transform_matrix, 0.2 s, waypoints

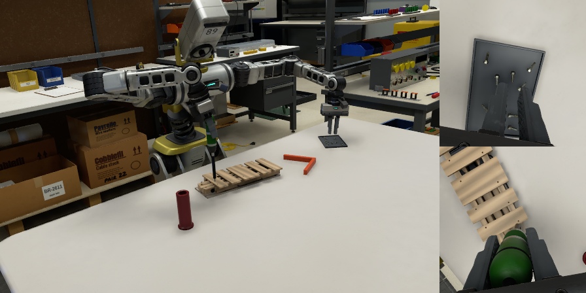R 372 -188 985, 11 24 -97, 91 -42 0, 31. L 365 474 820, 1 -10 -99, -67 -74 7, 14. Base. Camera 1396 -961 1398, -74 58 -34, 63 77 -7
right matrix: 0.403 0.909 0.110 0.372 0.877 -0.417 0.237 -0.188 0.261 0.001 -0.965 0.985; gripper: 0.031
left matrix: 0.742 -0.671 0.006 0.365 -0.667 -0.738 -0.100 0.474 0.071 0.071 -0.995 0.820; gripper: 0.014
base: 0.000 0.000 0.000

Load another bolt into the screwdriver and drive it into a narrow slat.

right matrix: 0.402 0.909 0.109 0.372 0.877 -0.416 0.239 -0.188 0.263 0.000 -0.965 0.986; gripper: 0.021
left matrix: 0.781 -0.624 0.003 0.368 -0.624 -0.781 -0.013 0.491 0.011 0.008 -1.000 0.807
